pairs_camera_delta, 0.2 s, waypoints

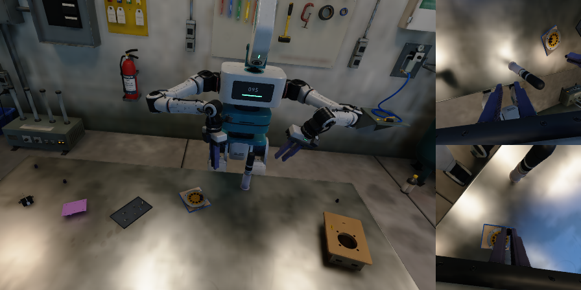R -12 87 1078, 2 90 44, 52 37 -77, 10. L 278 52 1075, -45 60 66, -89 -31 -32, 28. Base. Camera 855, 9 -83 -56

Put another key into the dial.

R: position x=-39 y=+33 z=+5 rotation rx=+2.3 ry=+8.5 rz=+7.5 grip=-10 | L: position x=+19 y=+20 z=+13 rotation rx=-11.8 ry=+9.5 rz=+0.1 | base forward=+0 left=+0 turn_left=+0.0
